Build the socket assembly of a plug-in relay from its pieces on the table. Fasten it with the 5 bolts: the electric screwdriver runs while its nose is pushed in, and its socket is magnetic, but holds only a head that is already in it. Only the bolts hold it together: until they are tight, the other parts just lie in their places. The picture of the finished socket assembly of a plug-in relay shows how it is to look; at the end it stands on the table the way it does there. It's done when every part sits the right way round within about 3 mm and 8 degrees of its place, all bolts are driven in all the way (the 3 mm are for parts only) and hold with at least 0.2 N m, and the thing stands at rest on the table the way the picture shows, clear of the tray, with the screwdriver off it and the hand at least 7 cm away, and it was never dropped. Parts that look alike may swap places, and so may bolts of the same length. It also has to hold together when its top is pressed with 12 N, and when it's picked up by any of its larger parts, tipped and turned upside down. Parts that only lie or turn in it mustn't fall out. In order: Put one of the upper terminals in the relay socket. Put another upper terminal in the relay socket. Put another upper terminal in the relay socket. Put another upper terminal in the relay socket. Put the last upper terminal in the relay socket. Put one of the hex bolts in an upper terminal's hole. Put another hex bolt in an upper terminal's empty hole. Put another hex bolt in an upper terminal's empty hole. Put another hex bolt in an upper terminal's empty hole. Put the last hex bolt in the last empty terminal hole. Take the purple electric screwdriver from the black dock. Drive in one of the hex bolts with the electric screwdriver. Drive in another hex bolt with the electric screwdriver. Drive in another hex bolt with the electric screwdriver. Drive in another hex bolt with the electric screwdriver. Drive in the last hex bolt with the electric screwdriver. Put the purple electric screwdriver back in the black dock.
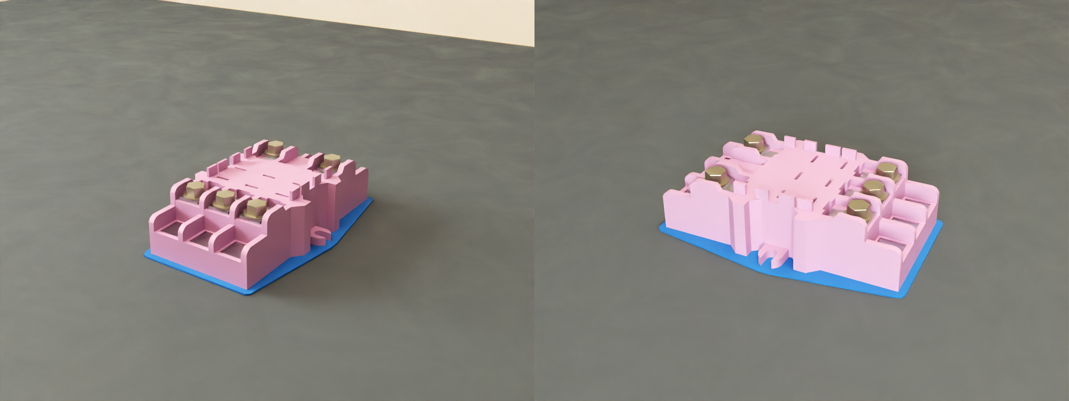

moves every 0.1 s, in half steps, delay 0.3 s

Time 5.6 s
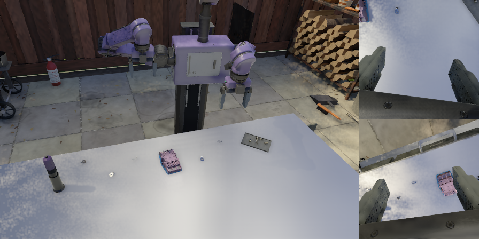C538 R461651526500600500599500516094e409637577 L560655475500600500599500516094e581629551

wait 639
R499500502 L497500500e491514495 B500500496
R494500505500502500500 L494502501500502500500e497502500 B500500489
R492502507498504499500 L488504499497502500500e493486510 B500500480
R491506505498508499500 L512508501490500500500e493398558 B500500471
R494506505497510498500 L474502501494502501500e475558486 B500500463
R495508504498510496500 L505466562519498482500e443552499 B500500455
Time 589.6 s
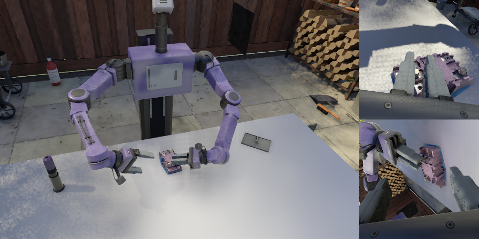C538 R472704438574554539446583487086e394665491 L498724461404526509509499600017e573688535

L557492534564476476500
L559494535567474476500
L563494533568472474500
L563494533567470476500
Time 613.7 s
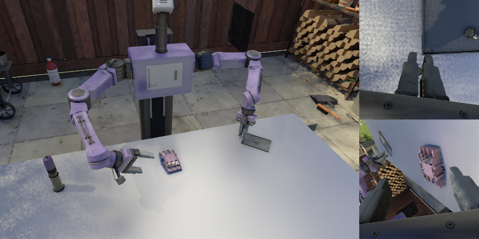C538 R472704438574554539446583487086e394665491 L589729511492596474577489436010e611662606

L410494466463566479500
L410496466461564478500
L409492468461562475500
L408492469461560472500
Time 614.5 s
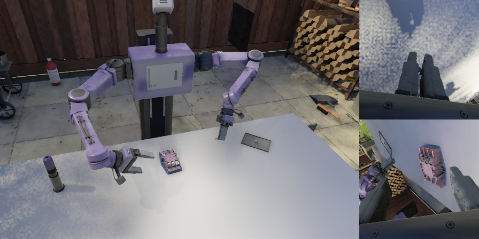C538 R472704438574554539446583487086e394665491 L559726500483583447510448415010e612658598

L409488468457552464500
L408488469456550461500
L410486469456548459500
L410486469454546457500
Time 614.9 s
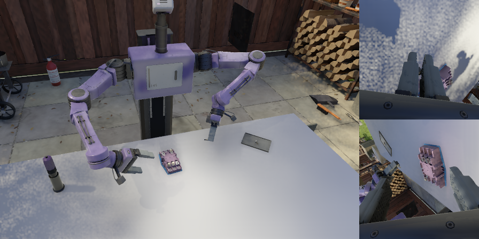C538 R472704438574554539446583487086e394665491 L544725495478573436474432431010e612655587

L410488469453544456500
L409488471453542453500
L409490471451540452500
L409488471452536451500
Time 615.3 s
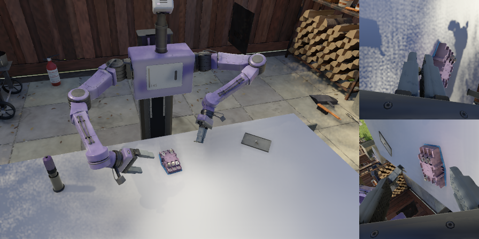C538 R472704438574554539446583487086e394665491 L530723491475562426442429460010e609653572

L410490469452534451500
L409488471453530449500
L411488472452528448500
L410486473450526447500
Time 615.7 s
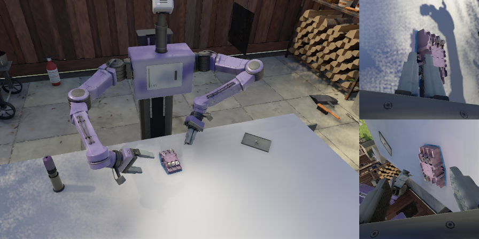C538 R472704438574554539446583487086e394665491 L516721486471548417419441494010e601654556

L412488473450524447500
L418492475455520450500
L426500478460516457500
L445512486472510468500
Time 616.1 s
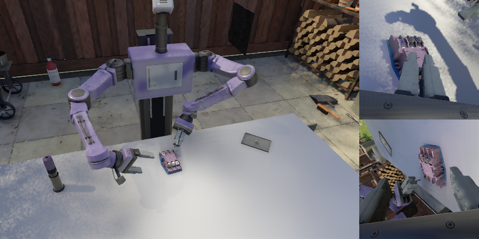C538 R472704438574554539446583487086e394665491 L501720481469534411407470521010e588654540

L466522492481506478500
L485524496
L494518498
L498510499
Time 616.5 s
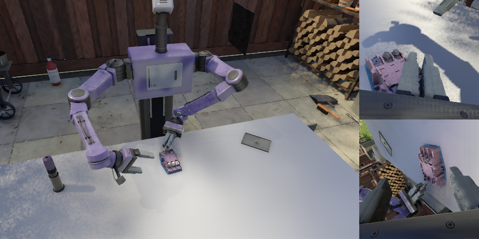C538 R472704438574554539446583487086e394665491 L488720476467520408406503534010e571656528

hold
hold
hold
hold
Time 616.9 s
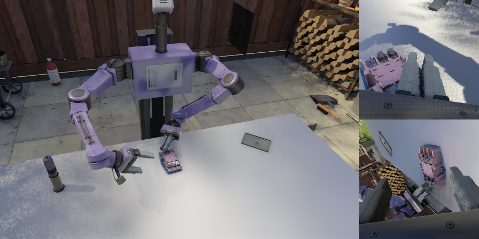C538 R472704438574554539446583487086e394665491 L487722476467519408407507535010e569657527

hold
hold
hold
hold
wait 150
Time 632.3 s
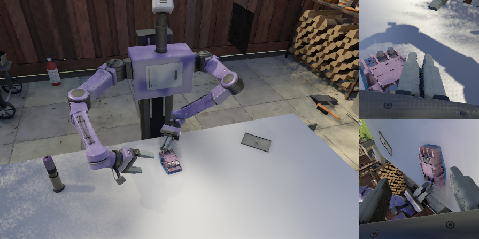C538 R472704438574554539446583487086e394665491 L487723476467519408407506535010e569657527

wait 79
L500502503
L498504506
L497508508
L498510506
L499510502
L501508498
L502506497
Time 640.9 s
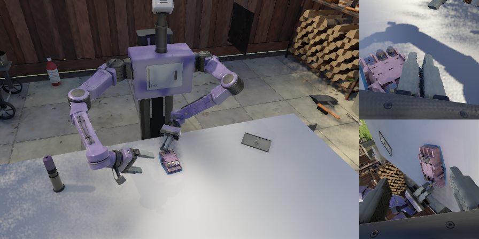C538 R472704438574554539446583487086e394665491 L487723477467519408407506535010e569658527

L502506497
L502506497
hold
hold
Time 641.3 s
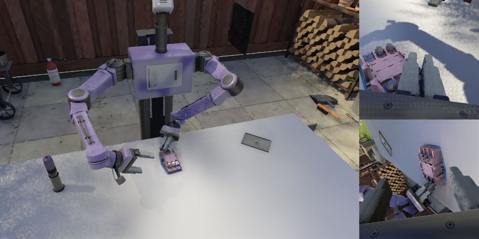C538 R472704438574554539446583487086e394665491 L486725477467519408407506535010e568659527

hold
hold
hold
hold
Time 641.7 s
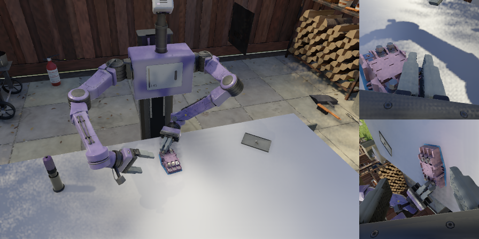C538 R472704438574554539446583487086e394665491 L487725476467519408407506535010e568659527

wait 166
L500500500498500499515
L500500500498500499507
hold
hold
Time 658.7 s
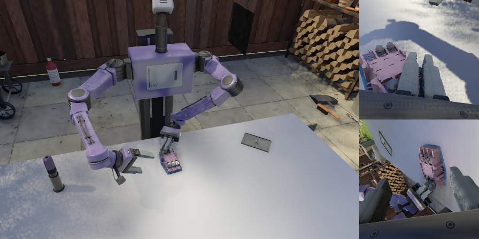C538 R472704438574554539446583487086e394665491 L487725476467519408407506535013e568659527

hold
L499498502
L500496500
L502486501
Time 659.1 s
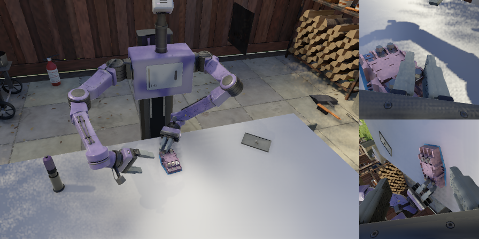C538 R472704438574554539446583487086e394665491 L487725476467519407407507535017e568659527

L504474501501500498500
L522466507504504488500
L546464513506506472513
L577472521510512455500
L602480528512516441500e557382564
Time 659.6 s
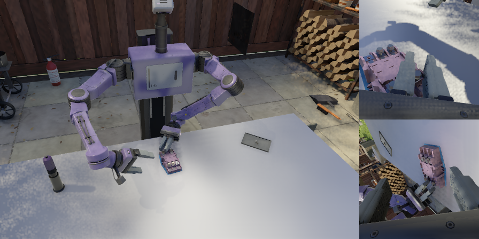C538 R472704438574554539446583487086e394665491 L487724476467519408407507535017e569658527

L620488531516522434500
L629494536519524429500
L632498536520528427500
L630498537520532427500e515378605
